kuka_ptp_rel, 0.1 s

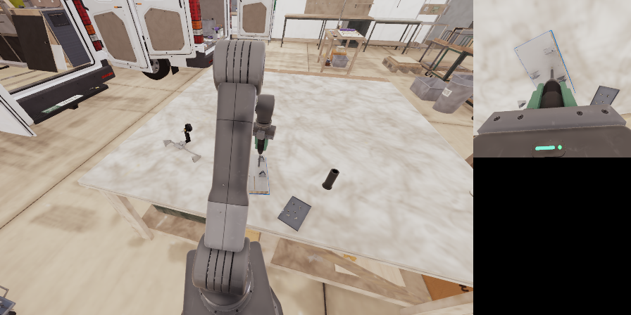R joints 16 43 76 0 61 -167, 569 -218 176, 0 -1 -100, -48 -88 1, 32. Torso joints 449. Base. Camera -85 -12 736, 72 -10 -68, -13 -99 0

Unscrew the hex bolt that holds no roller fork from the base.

PTP_REL {A1 0.00, A2 -0.09, A3 0.09, A4 0.00, A5 0.00, A6 0.00}
GRIP(0.0)
